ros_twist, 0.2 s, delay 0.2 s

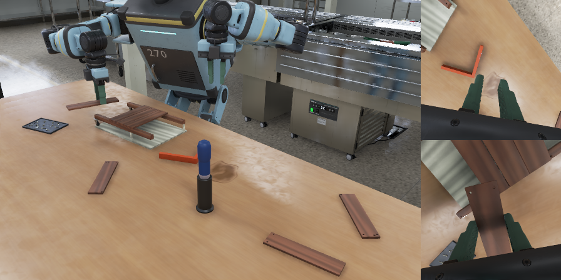R 502 -43 138, 1 0 -100, 54 84 0, 42. L 437 392 252, 0 0 -100, -25 97 0, 24. Base. Camera 1501 903 619, -80 -40 -44, -45 89 0

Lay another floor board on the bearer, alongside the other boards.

right_twist: {linear: {x: -0.204, y: 0.027, z: 0.003}, angular: {x: 0.01, y: -0.03, z: 0.50}}
right_gripper: {position: 0.034}
left_twist: {linear: {x: 0.000, y: 0.000, z: 0.000}, angular: {x: 0.00, y: 0.00, z: 0.00}}
left_gripper: {position: 0.024}
cmd_vel: {linear: {x: 0.000, y: 0.000}, angular: {z: 0.00}}
